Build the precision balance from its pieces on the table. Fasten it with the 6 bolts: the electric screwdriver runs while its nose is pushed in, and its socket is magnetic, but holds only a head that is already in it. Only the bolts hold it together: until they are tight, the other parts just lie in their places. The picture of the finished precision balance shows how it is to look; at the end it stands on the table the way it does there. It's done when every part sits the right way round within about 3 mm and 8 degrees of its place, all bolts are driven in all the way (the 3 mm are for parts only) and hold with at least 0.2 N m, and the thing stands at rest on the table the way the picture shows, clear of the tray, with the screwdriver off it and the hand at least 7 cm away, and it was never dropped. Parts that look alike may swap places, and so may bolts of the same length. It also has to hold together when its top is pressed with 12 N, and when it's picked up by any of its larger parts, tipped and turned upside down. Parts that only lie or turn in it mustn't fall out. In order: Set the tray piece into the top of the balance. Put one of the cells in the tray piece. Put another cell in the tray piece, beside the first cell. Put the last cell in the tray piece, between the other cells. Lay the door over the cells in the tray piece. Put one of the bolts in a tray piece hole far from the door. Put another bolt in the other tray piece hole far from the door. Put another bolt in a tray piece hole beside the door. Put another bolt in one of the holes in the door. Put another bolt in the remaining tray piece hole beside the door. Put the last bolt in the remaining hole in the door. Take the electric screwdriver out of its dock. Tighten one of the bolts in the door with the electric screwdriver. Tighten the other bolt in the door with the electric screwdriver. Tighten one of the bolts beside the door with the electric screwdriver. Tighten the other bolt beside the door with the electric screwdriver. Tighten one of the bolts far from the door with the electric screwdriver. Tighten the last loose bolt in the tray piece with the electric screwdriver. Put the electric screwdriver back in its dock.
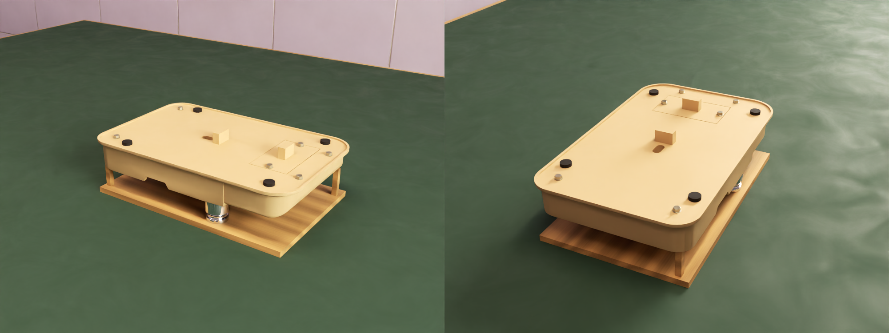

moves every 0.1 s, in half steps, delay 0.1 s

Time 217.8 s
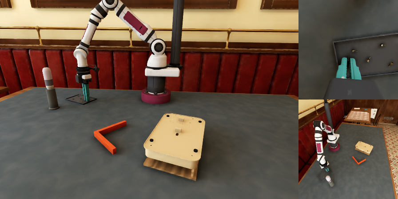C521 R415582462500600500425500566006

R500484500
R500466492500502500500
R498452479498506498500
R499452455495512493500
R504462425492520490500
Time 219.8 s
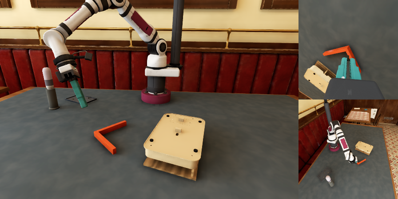C521 R448557379542587474487534593006

R575490421499514475500
R578490424501514474500
R584490425501512472500
R587492429503510472500
R590492434503510472500
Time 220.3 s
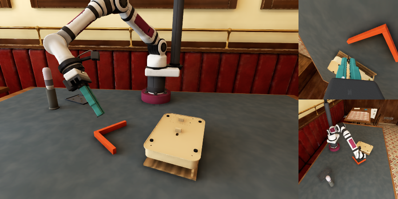C521 R469554358558576471505533594006

R591494438503510472500
R595498443505508473500
R596498445508506471500
R598496448508506471500
R599494452510506471500
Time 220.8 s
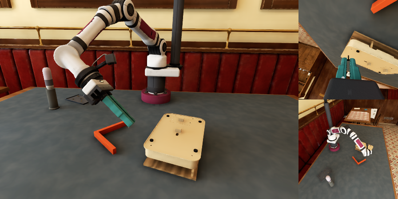C521 R495553343574561471518523596006

R600494456512504470500
R603498465512502470500
R605504474512502470500
R598514480512500472500
R580530487510500478500
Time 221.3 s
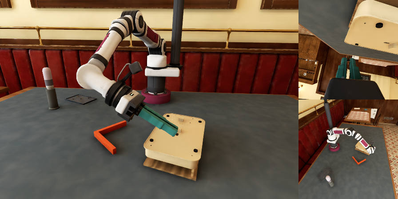C521 R522553334587543477523506597006

R553536492509500483500
R524534494
R507526495
hold
R500504500
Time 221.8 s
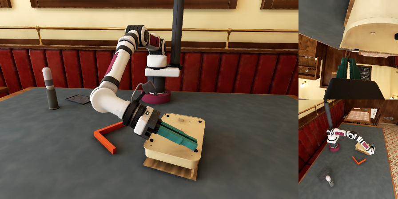C521 R529560333590538479523500597006

hold
hold
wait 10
R500502500504500499500
R500508498511502496500
R499512496515504495500
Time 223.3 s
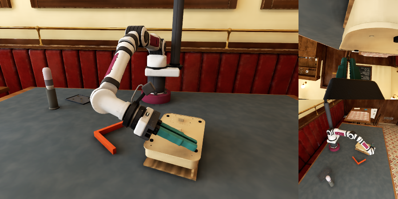C521 R529561333591537480523496597006

R499514496517504497500
R498512498513502498500
R500508498507502497500
R500506498
R504504499500500500500
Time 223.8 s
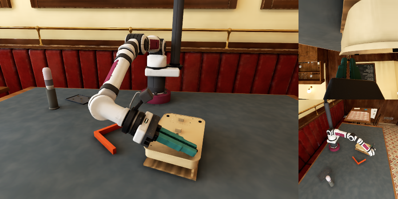C521 R529564332591537482525486596006

R504502501
R498502502
hold
R496502499
R498500498
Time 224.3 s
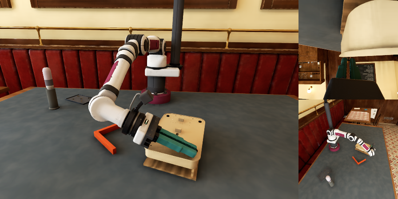C521 R529564332591537482525486596006

R503500496
hold
R502500500
R500500502
R498500500
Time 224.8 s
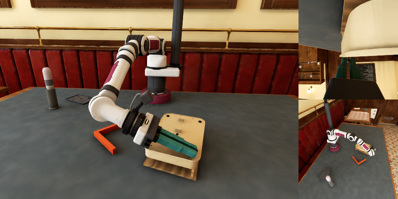C521 R529564332591537482525486596006

R498500498
R501500496
R503500496
R504500499
R502500500
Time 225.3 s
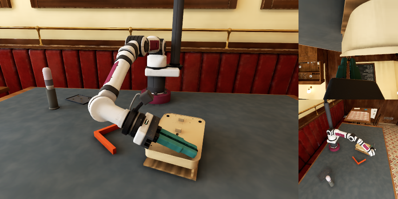C521 R529564332591537482525486596006

R498502502
hold
hold
R500502498
hold
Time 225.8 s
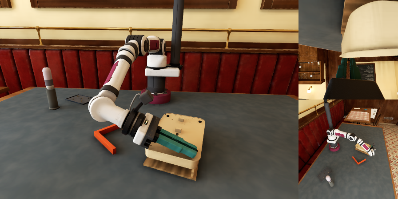C521 R529565332591537482525486596006

hold
hold
R498502500
hold
hold
R500500498
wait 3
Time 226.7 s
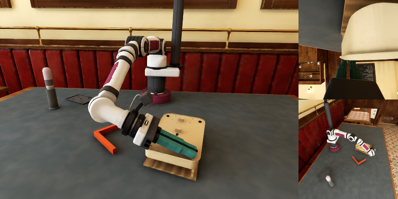C521 R529565332591537482525486596006

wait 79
R500500500500500500514
R500500500500500500507
hold
hold
hold
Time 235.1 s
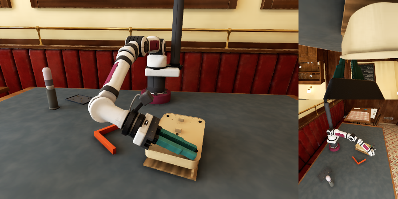C521 R529565332591537482524486596013

hold
R500496500
R498486502
R491474502500500502500
R481464504497500504500
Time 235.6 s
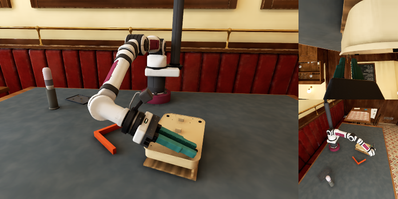C521 R528562332591538482525487596013

R464460505497502507500
R438458506493502513500
R417460510488502520500
R407466519487502524500
R403474526489502524500
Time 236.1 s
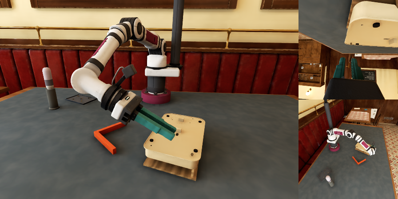C521 R510551335584548476529498596013

R401484530489500524500
R400490533491500527500
R399496537491500527500
R400500542493498527500
R399500546493496525500
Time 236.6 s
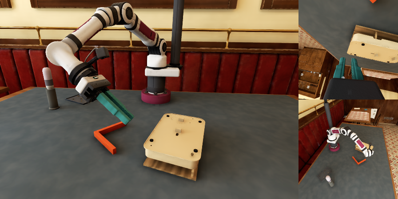C521 R483549345571564470528514595013

R399498548495496526500
R402502552495496526500
R405504557497494528500
R407504568497494526500
R408504576499494526500
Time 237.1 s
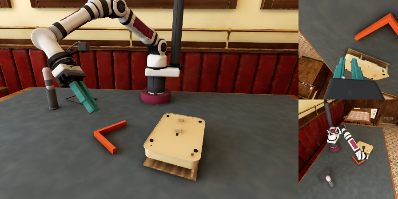C521 R457549360555577468520525595013

R412508577501492525500
R416510575501492525500
R421508580502492523500
R424504585504490523500
R427506590504490523500
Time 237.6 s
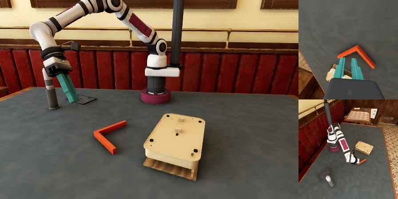C521 R435550381540587471508528596013

R431506593504490523500
R437506594506488522500
R441504594508488522500
R442506597508488520500
R446510601509486518500
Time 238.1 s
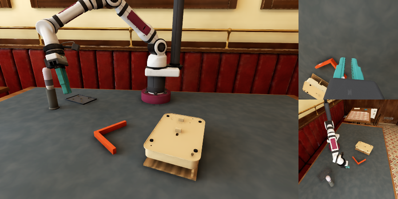C521 R418552407525594477493525597013

R451512605509486518500
R457514606511486518500
R461516605511484518500
R467518606511484516500
R473524607513484515500
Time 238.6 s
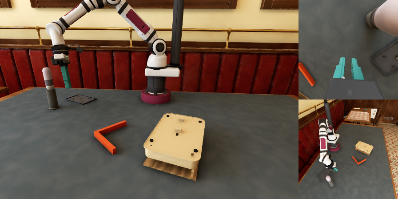C521 R407556435512598487477516596013

R477534606513484515500
R480544604514484513500
R483550599512486511500
R490558582510488510500
R497560558509490508500
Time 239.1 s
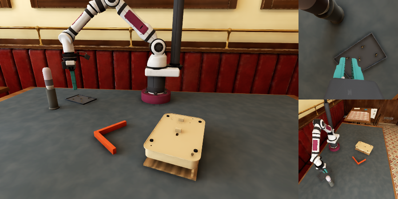C521 R403568461502600497463504593013

R500548533507494503500
R501534515
hold
R500504502
hold
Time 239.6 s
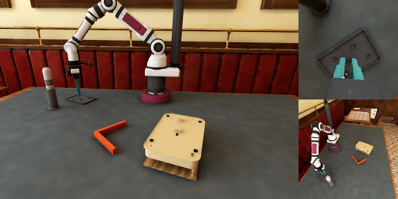C521 R403575466501600500461500592013

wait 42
R502504500
R507510503500502500500
R515516507500506502500
R518522510500506502500
R517526509500506500500
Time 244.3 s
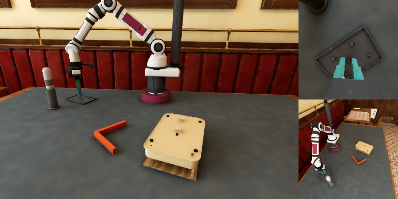C521 R405578467500600500463500593013

R509524506
R502516502
hold
R500502500
R500502500500500500487
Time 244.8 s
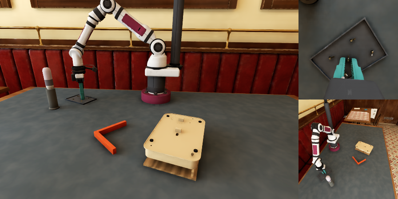C521 R407582468500600500465500594013

hold
hold
hold
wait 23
R500490498
R498476498
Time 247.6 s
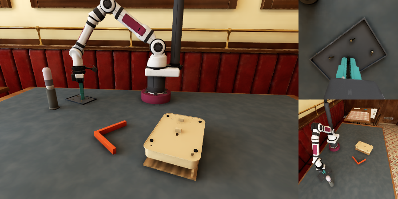C521 R407582468500600500465500594006

R505462487498502498500
R514452470495506493500
R526458442490512488500
R535470415485516485500
R541476402483516480500
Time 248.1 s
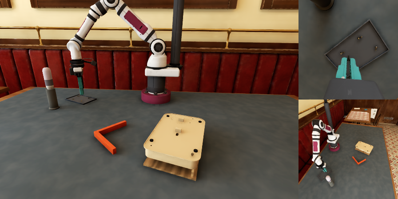C521 R411571459505600495471506596006

R548476399484518479500
R552474398482518478500
R554472399482518476500
R561472398485518475500
R565472398485518475500
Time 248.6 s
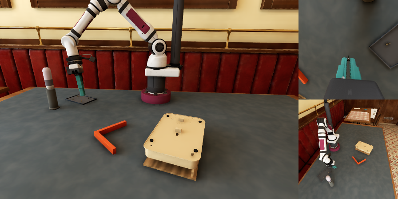C521 R424564432522596480490522597006

R566474403485518475500
R565478407485518473500
R565480407487516473500
R567480405487516471500
R569482406487516471500
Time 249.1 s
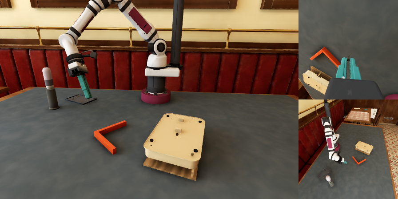C521 R442558406539586466511533594006

R571484408490518469500
R573484410490518467500
R574484411490516467500
R576488413492516468500
R578490413492516466500
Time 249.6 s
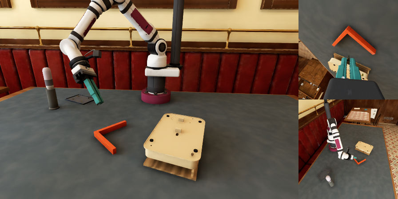C521 R461554381554570453534533588006

R580494416493516464500
R582494416493518464500
R585496417495518462500
R587498417495516460500
R589500422496516458500
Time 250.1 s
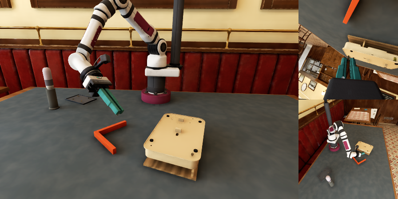C521 R483553359566547442556521580006

R585500431498518459500
R572512443499516463500
R558530454500512469500
R536538472500508480500
R516536489
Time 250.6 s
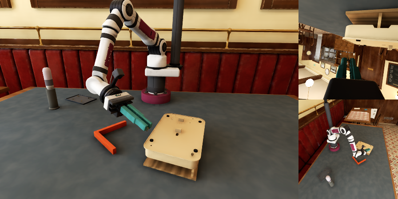C521 R503557343571525434568501573006

R505522497
hold
R500502500500500500500
hold
hold
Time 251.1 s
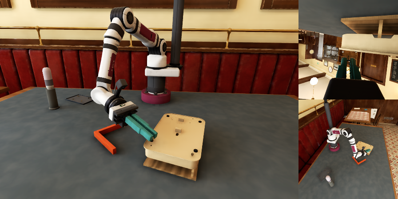C521 R504561342570523433569500572006

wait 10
R498502500500500498500
R498506500505500495500
R496512497507500493500
R496514497507500493500
R496512499507502493500
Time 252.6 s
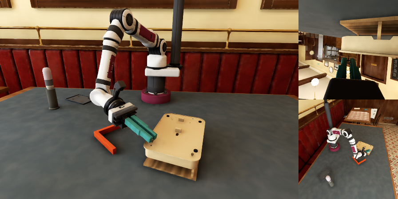C521 R503562342571523434569495572006

R498510500
R500506500502500498500
R500502498
R500500498
R502500502
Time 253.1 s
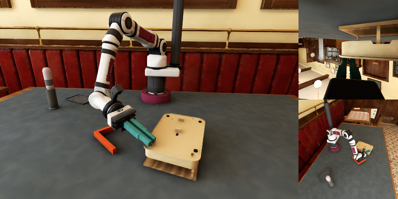C521 R503564341572523434569491572006

R499500504
R496500501
hold
R500500498
R503500496
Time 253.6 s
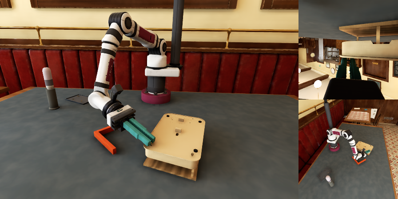C521 R502564342572523434569491572006

R502500498
R500502502
R498502502
R496500501
R498500498
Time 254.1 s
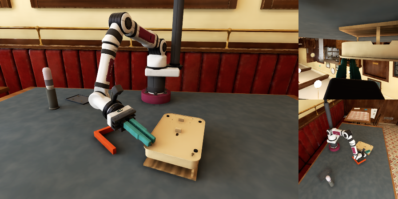C521 R502564342572523434569491572006

R501500496
R502500498
R502500502
R499500504
R497500504
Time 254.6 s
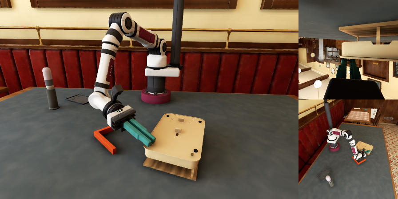C521 R502564342571523434569491571006

R498502502
R498504500
R500502498
hold
hold
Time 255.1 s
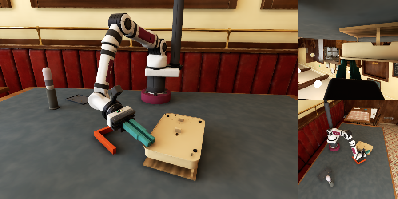C521 R502565342572523434569491572006

R498500500
hold
hold
hold
hold
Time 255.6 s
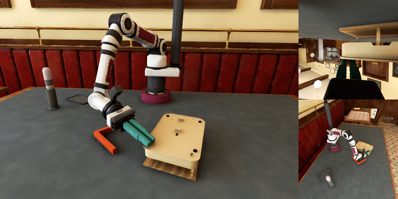C521 R502565342572523434569491572006

hold
hold
hold
hold
hold
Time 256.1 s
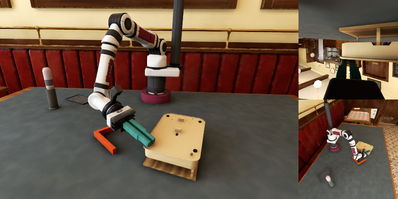C521 R502565342572523434569491572006

hold
hold
hold
hold
hold
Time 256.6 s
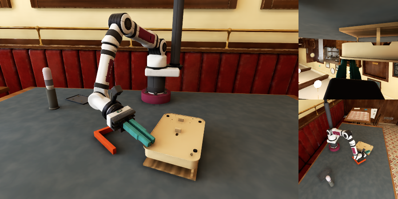C521 R502565342572523434569491572006

hold
hold
hold
hold
hold
